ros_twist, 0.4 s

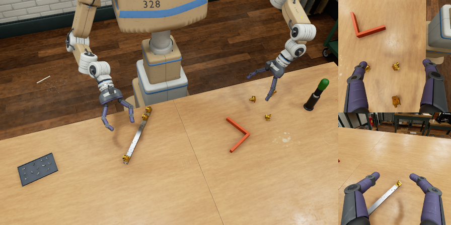R 497 -299 187, 87 15 -47, 18 -98 0, 69, tips 0 -43 146, 0 43 146. L 421 360 109, 8 -54 -84, -99 -16 1, 126, tips 0 74 146, 0 -74 147. Base. Camera 1153 -308 1131, -56 17 -81, 29 96 1

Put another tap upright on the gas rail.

right_twist: {linear: {x: 0.000, y: -0.001, z: 0.000}, angular: {x: 0.00, y: 0.00, z: 0.00}}
right_gripper: {position: 0.070}
right_thumb: {thumb_x: 0.000, thumb_y: 0.000, thumb_z: 0.000}
right_index: {index_x: 0.000, index_y: 0.000, index_z: 0.000}
left_twist: {linear: {x: -0.101, y: -0.049, z: -0.042}, angular: {x: 0.85, y: 0.24, z: -0.57}}
left_gripper: {position: 0.101}
left_thumb: {thumb_x: 0.000, thumb_y: -0.034, thumb_z: -0.002}
left_index: {index_x: 0.000, index_y: 0.038, index_z: -0.001}
cmd_vel: {linear: {x: 0.000, y: 0.000}, angular: {z: 0.000}}
